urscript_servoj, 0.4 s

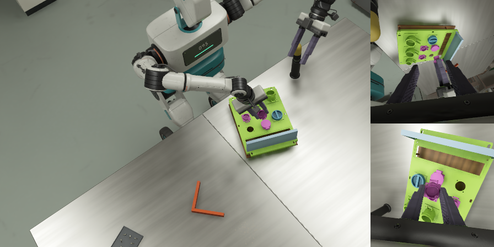R joints 130 13 -126 88 -40 52 69, 494 23 133, 10 35 -93, -28 -89 -36, 34. L joints 133 68 -108 93 -41 82 -68, 452 247 272, 15 -65 -74, 97 -5 25, 62. Torso joints 200. Base. Camera 1211 -631 1663, -49 21 -85, 58 80 -14
servoj([2.2745, 0.2300, -2.1962, 1.5421, -0.6911, 0.9097, 1.1959]) # right
rq_move(187) # right
servoj([2.3217, 1.1790, -1.8922, 1.6260, -0.7190, 1.4314, -1.1909]) # left
rq_move(132) # left
set_torso([0.200])
set_base([0.000, 0.000, 0.0000])

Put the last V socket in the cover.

servoj([2.3836, 0.0290, -2.2860, 1.5951, -0.8601, 1.0514, 1.5087]) # right
rq_move(209) # right
servoj([2.5450, 1.0725, -1.9273, 1.8392, -1.0023, 1.6721, -1.1154]) # left
set_base([0.000, 0.000, 0.0004])
